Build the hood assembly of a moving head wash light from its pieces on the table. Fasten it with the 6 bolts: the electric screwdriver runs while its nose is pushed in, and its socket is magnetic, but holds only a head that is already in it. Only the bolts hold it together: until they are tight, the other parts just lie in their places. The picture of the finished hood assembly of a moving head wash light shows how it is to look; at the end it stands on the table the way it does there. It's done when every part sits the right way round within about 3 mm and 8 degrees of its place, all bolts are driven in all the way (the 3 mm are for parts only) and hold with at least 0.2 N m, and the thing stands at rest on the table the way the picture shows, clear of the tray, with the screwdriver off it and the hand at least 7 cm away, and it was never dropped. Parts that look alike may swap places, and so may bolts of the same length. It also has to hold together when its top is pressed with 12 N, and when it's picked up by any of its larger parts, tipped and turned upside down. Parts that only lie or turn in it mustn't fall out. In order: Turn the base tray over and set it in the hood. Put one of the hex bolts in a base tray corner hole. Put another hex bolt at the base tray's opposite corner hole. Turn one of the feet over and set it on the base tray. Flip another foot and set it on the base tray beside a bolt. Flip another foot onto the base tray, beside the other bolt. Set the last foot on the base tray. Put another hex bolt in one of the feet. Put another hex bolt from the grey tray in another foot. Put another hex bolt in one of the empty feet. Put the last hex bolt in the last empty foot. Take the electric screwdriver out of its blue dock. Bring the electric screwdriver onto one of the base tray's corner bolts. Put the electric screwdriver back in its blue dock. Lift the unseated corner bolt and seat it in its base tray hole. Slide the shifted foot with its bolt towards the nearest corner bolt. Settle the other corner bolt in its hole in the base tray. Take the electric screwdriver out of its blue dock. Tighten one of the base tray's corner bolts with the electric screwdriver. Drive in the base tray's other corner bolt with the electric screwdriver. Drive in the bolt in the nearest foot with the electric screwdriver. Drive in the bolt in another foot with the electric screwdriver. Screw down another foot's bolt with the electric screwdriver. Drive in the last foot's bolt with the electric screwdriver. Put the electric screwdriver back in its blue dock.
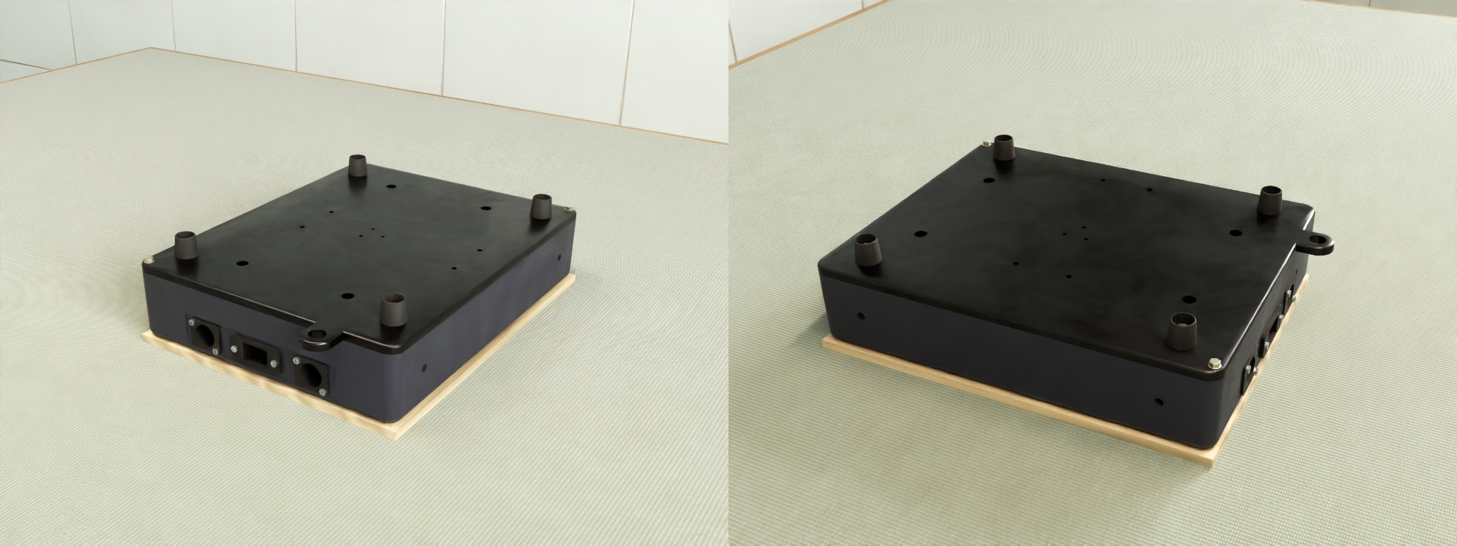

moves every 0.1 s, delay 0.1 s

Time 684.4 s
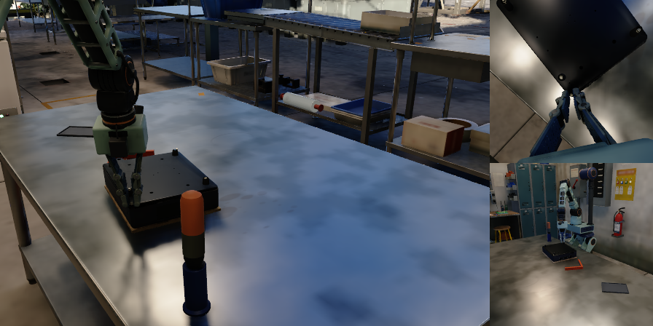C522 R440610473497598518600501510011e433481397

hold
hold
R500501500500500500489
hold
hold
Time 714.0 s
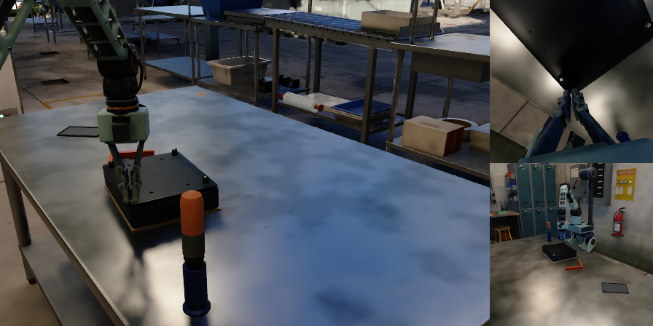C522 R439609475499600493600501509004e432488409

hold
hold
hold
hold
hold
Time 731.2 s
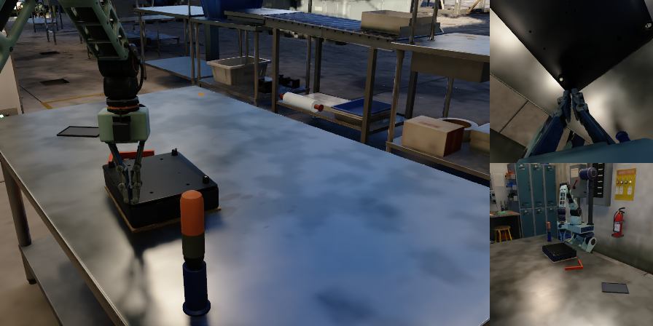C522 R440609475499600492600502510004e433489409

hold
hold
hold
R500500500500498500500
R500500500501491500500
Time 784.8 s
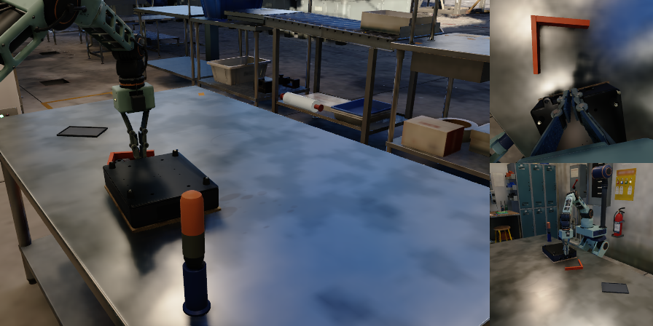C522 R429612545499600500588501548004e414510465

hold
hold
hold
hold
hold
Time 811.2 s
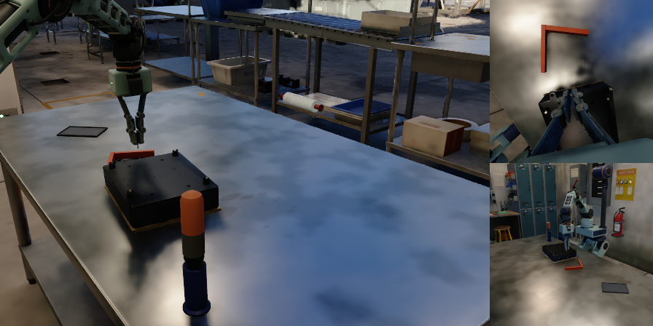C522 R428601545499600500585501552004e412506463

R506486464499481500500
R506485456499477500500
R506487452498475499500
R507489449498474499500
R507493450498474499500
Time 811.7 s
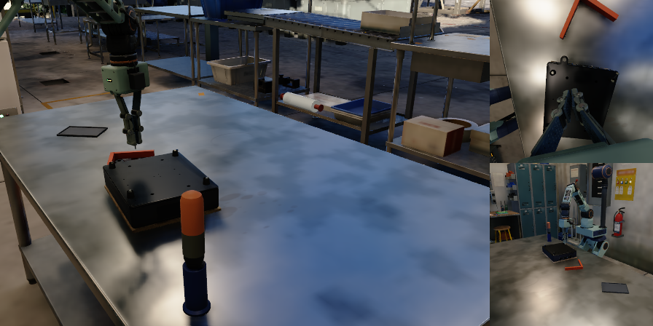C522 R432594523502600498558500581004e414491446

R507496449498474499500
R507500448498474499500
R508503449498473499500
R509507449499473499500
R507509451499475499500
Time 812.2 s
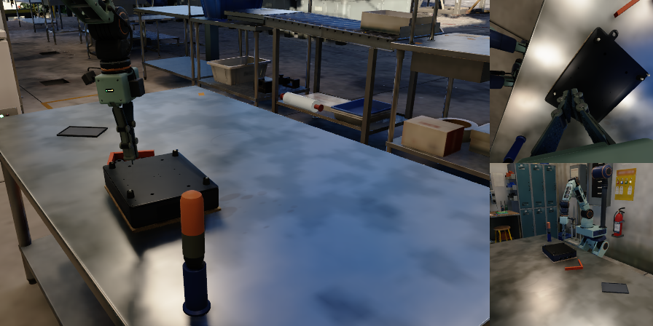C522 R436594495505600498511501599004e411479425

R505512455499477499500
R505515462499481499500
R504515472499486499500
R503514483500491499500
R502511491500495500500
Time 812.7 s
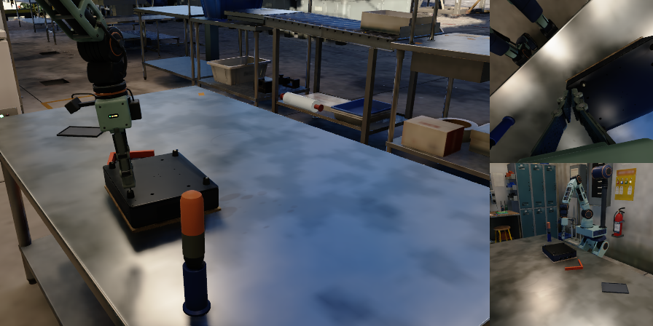C522 R438601475507600500476502597004e406474413

R501508496
R501504499
R500502500
hold
hold
hold
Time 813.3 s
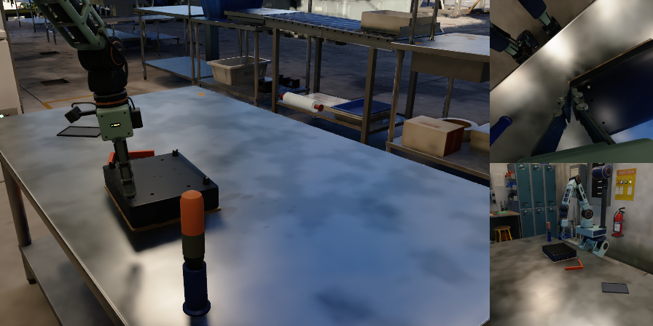C522 R439604473507600500473502596004e408475413

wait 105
R500501499501500499500
R499503499502499498500
R499505500502499497500
R499505500502500498500
R499505500502500498500
R500504500501500499500
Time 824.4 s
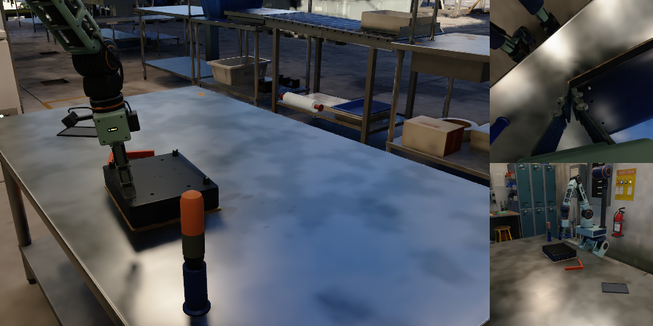C522 R438606473510599503472500596004e407474413

hold
R500502500
R500502500
R500502500
R500502500
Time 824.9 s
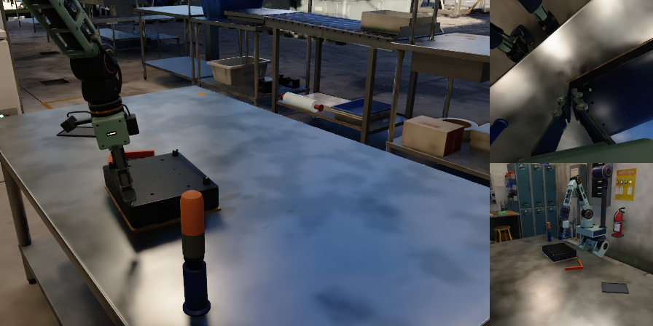C522 R438607473511599503472500596004e407475413

R500503500
R500500500
hold
hold
hold
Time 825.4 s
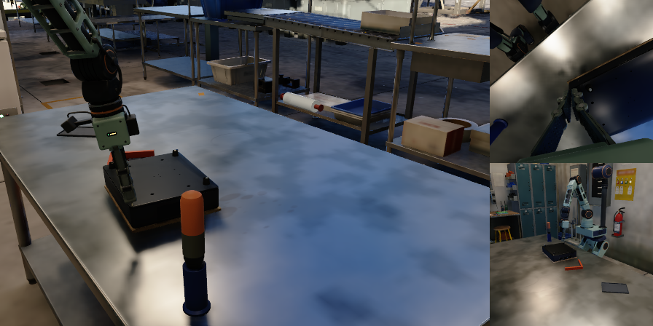C522 R438608473511599503472500596004e407475413

hold
hold
hold
hold
hold
R500501500
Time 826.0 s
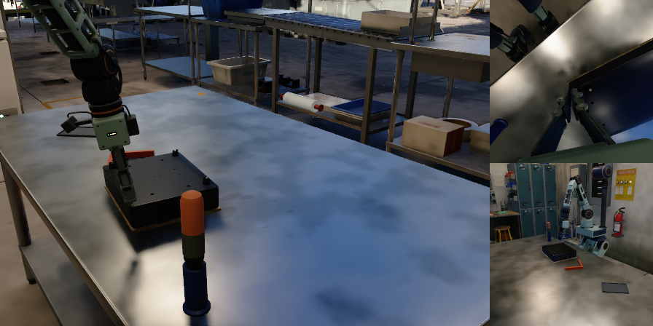C522 R438608473511599503472500596004e407475413

R500502499
R501502498
hold
R501502500
hold
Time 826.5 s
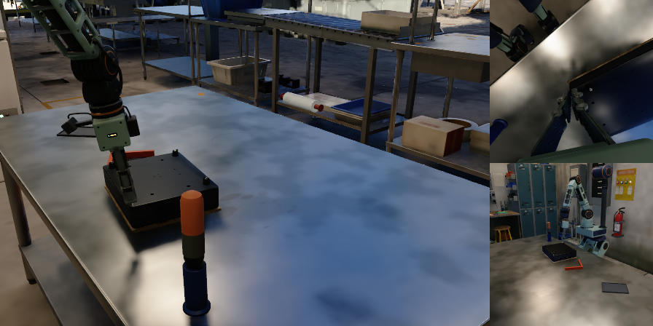C522 R439608473511599504472500596004e407475413

R501499501
R500499502
hold
R499500502
R499500501
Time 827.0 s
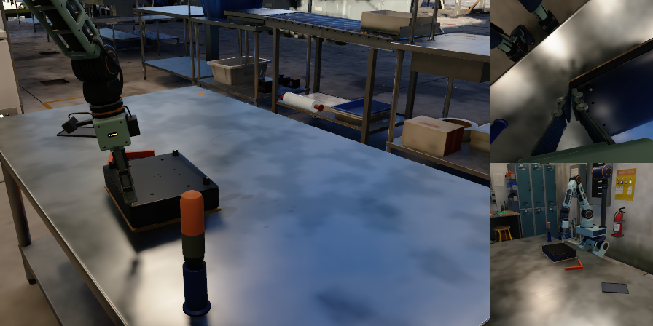C522 R439608473511599503472500596004e408475414

R498500500
R498500499
hold
R499500498
hold
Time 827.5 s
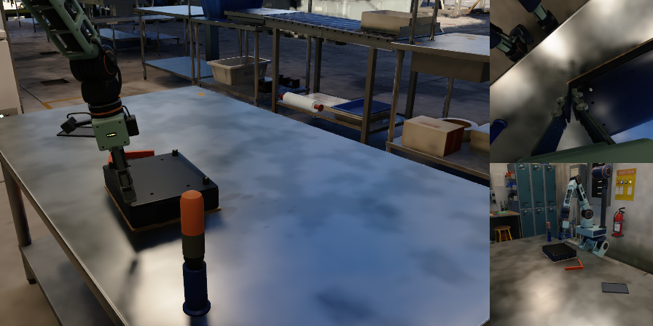C522 R438608473511599504472500596004e407475413

hold
R500501497
hold
hold
R500501499
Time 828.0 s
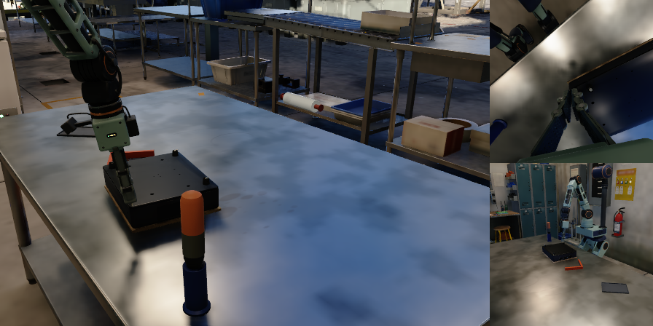C522 R439608473511599504472499596004e407475413

hold
R499501500
hold
hold
hold
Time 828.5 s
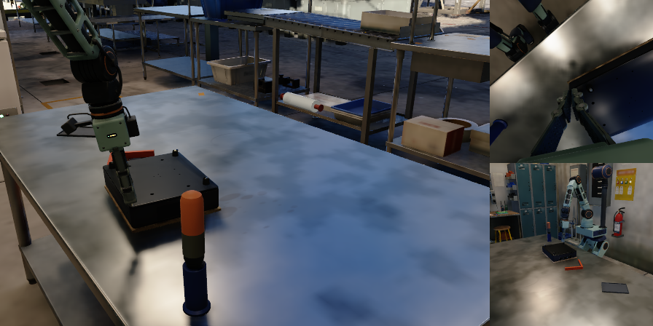C522 R439608473511599504472500596004e407475413

hold
hold
hold
hold
hold
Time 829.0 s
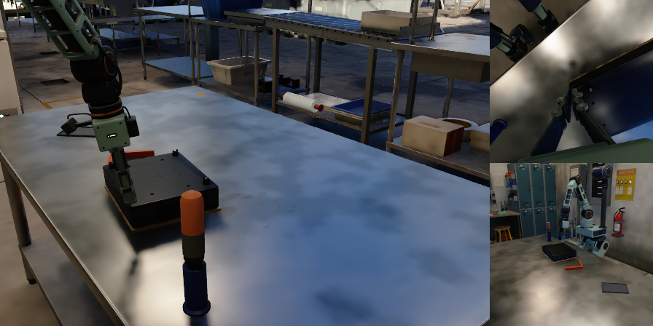C522 R439608473511599504472500596004e407475414

hold
hold
hold
hold
hold
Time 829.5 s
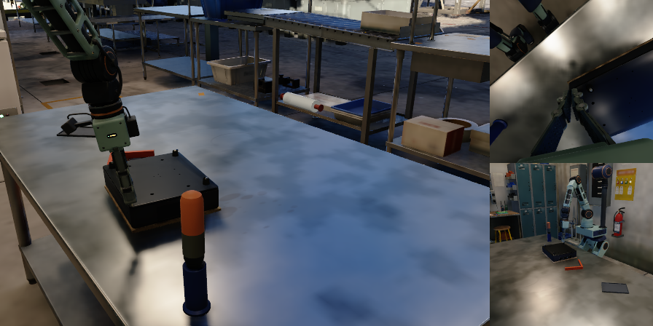C522 R439608473511599504472500596004e407475414

hold
hold
hold
hold
hold
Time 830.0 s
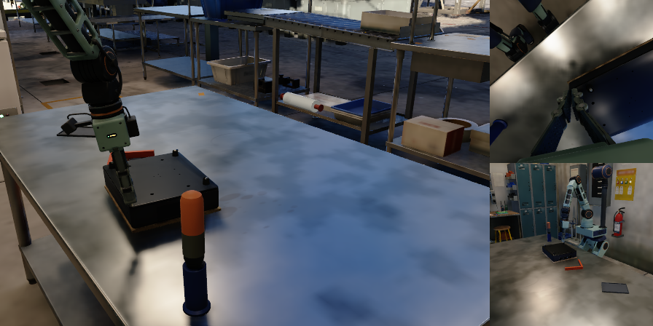C522 R439608473511599504472500596004e407475414

hold
hold
hold
hold
hold
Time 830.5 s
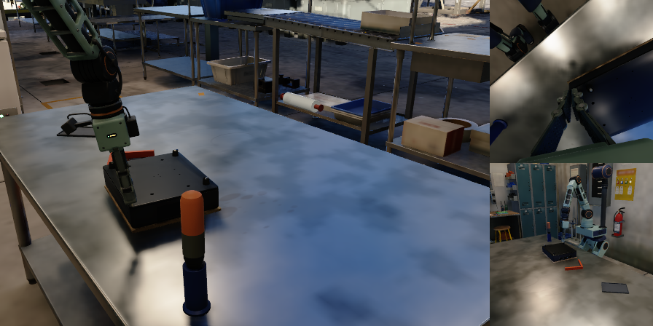C522 R439608473511599504472500596004e407475414

hold
hold
hold
hold
hold
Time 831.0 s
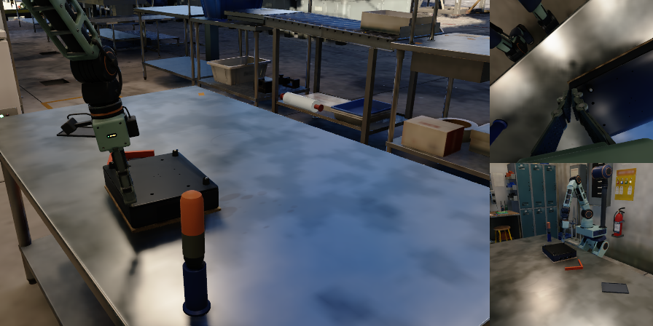C522 R439608473511599504472500596004e407475414

hold
hold
hold
hold
hold
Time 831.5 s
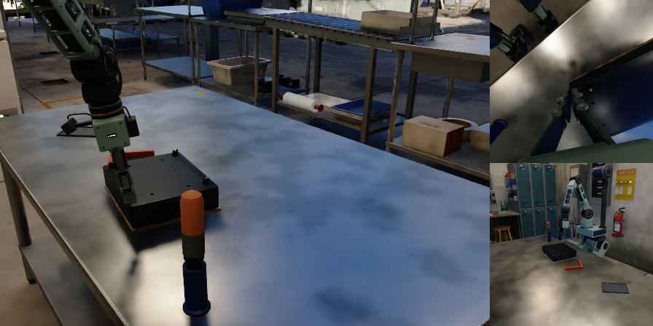C522 R439608473511599504472500596004e407475414

hold
hold
hold
hold
hold
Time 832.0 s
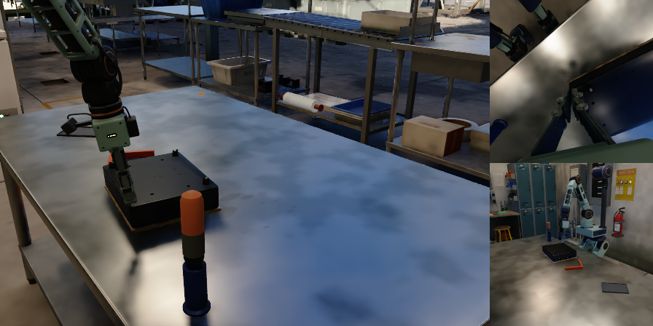C522 R439608473511599504472500596004e407475414

hold
hold
hold
hold
hold
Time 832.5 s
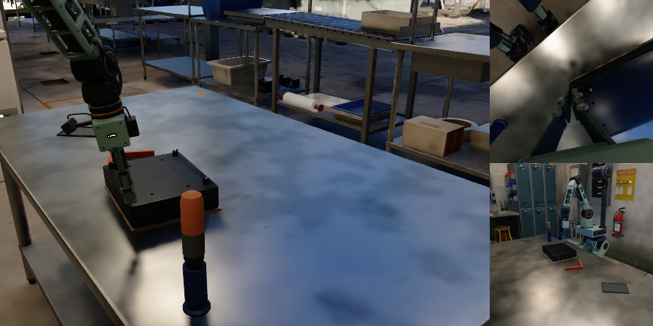C522 R439608473511599504472500596004e407475414

hold
hold
hold
hold
hold
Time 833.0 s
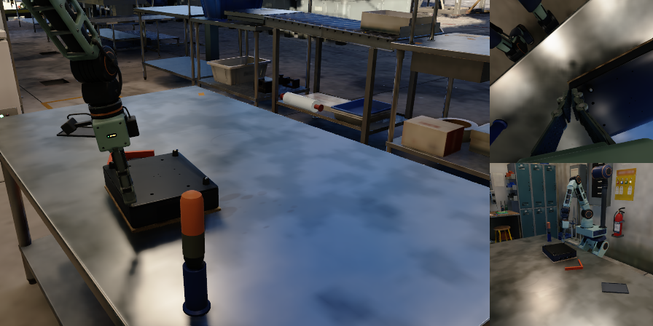C522 R439608473511599504472500596004e407475414

hold
hold
hold
hold
hold
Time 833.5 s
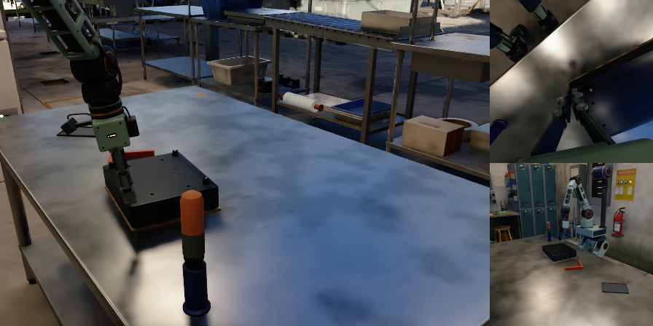C522 R438608473511599504472500596004e407475414

hold
hold
hold
hold
hold
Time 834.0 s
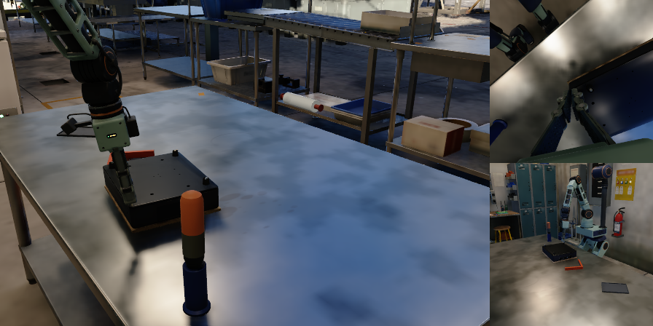C522 R438608473511599504472500596004e407475414

hold
hold
hold
hold
hold
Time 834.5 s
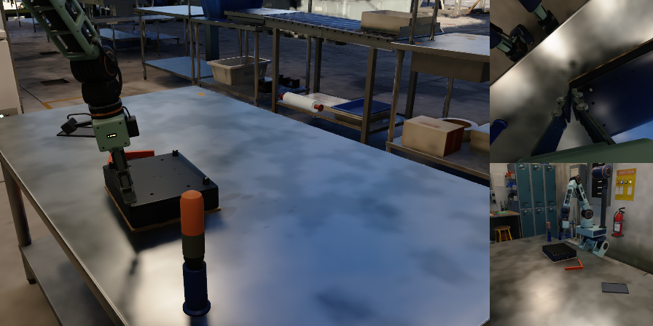C522 R438608473511599504472500596004e407475414

hold
hold
hold
hold
hold
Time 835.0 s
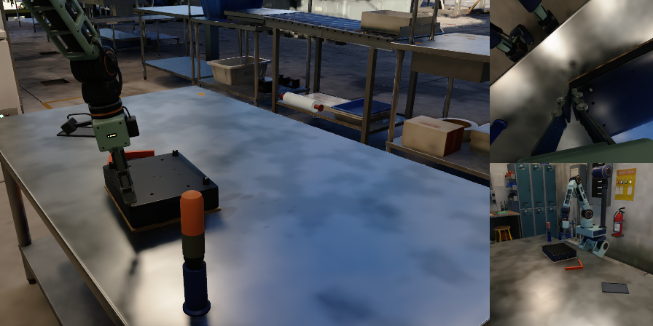C522 R438608473511599504472500596004e407475414

hold
hold
hold
hold
hold
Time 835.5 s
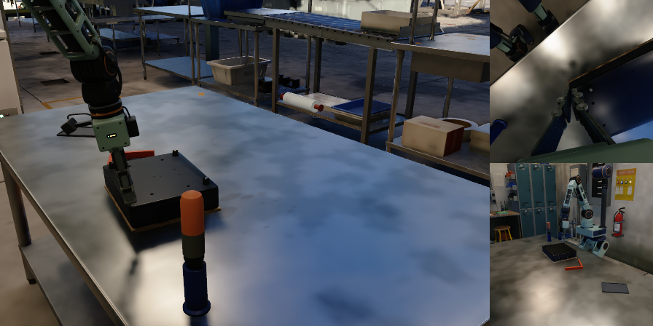C522 R438608473511599504472500596004e407475414

hold
hold
hold
hold
hold
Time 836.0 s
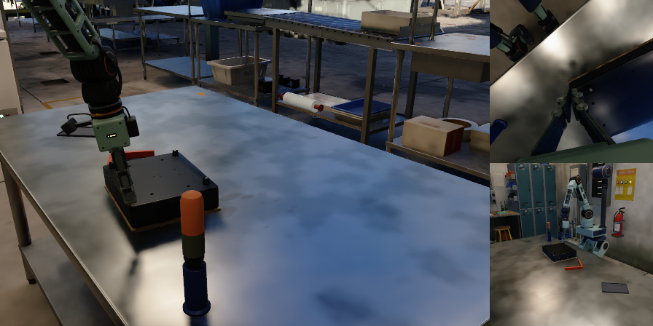C522 R438608473511599504472500596004e407475414

hold
hold
hold
R500500500
hold
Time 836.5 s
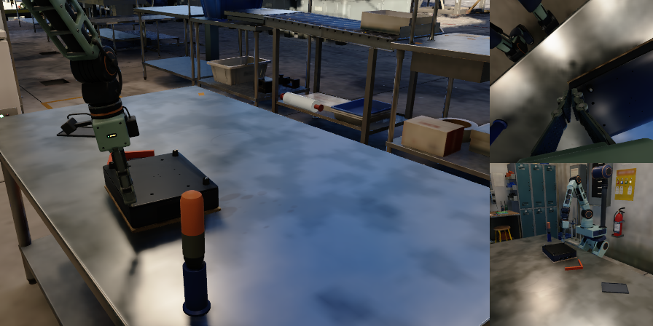C522 R438608473511599504472500596004e407475414

hold
R500501500
hold
R500502500
hold
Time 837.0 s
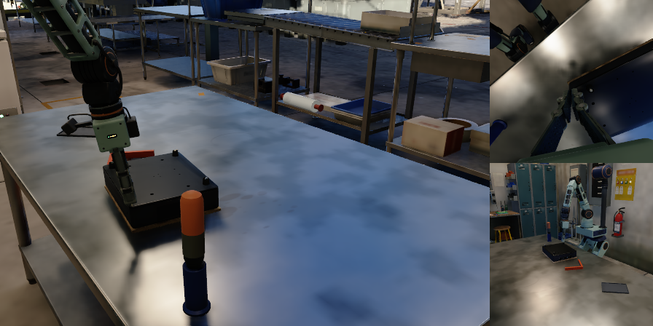C522 R439609473511599503472500596004e408475414

R500501500
R500501500
hold
R500501500
R500501500
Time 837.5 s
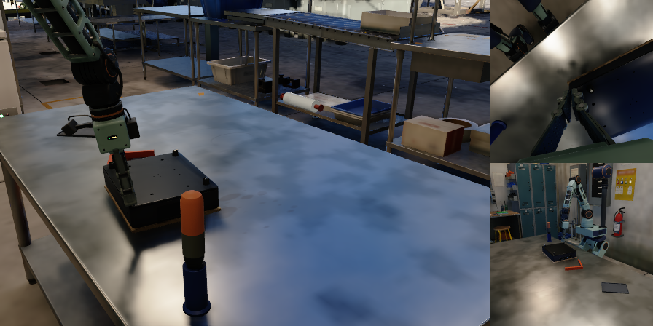C522 R439609473511599503472500596004e408475414

R500501500
R500501500
hold
R500500500
hold
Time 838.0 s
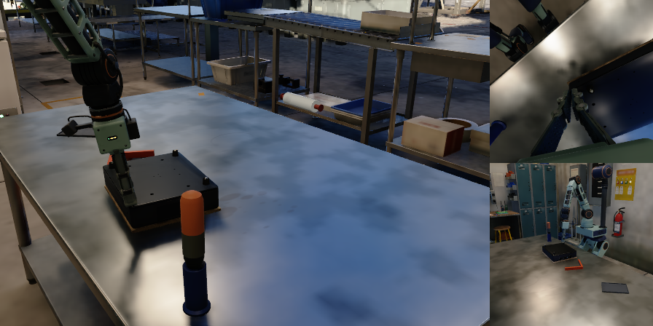C522 R439610473511599503472500596004e408475414

hold
hold
hold
hold
hold
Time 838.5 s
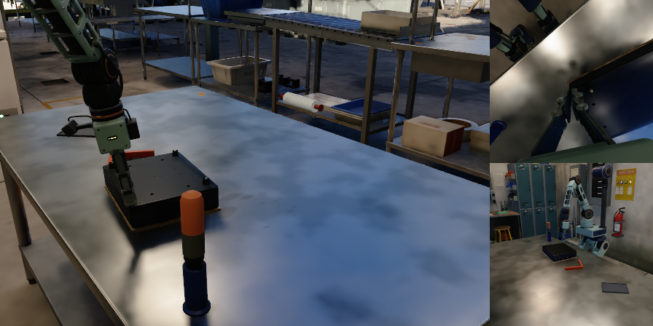C522 R439610473511599503472500596004e408475414

hold
hold
hold
hold
hold
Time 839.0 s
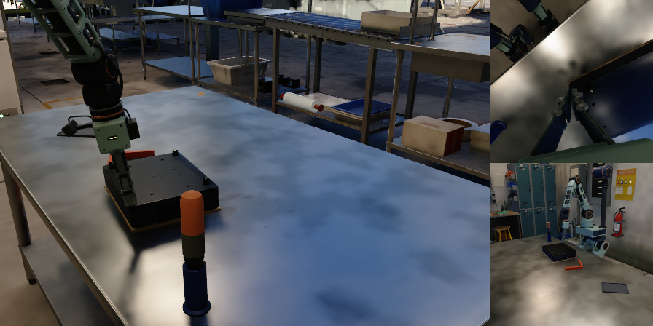C522 R439610473511599503472500596004e408475414

hold
hold
hold
hold
hold
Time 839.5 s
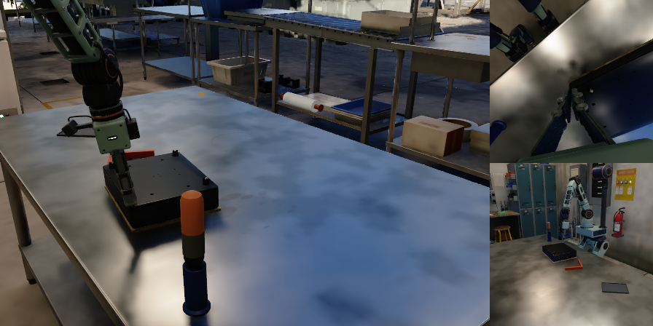C522 R439610473511599503472500596004e408475414

hold
hold
hold
hold
hold
hold
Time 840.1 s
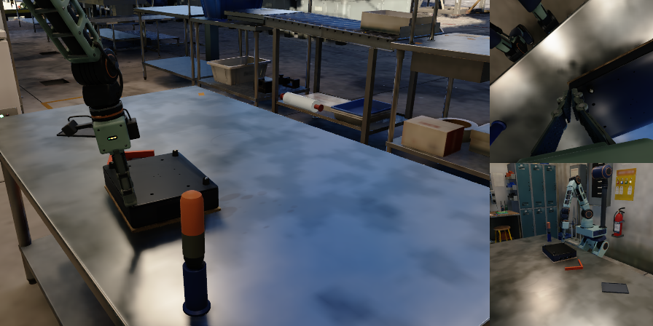C522 R439610473511599503472500596004e408475414

hold
hold
hold
hold
hold
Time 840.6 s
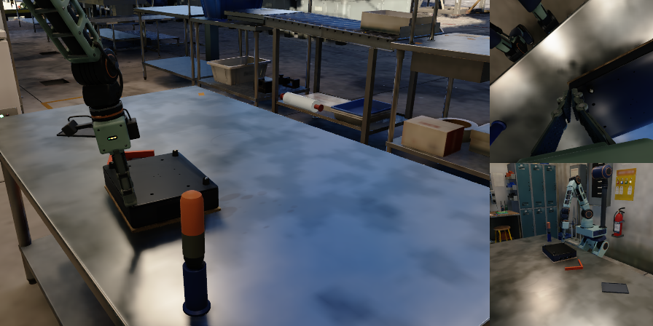C522 R439610473511599503472500596004e408475414

hold
hold
hold
hold
hold
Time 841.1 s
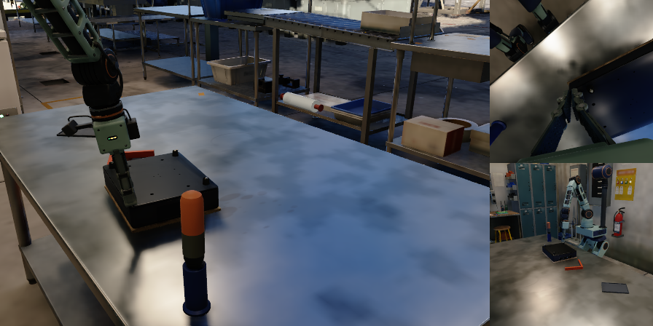C522 R439610473511599503472500596004e408475414

hold
hold
hold
hold
hold
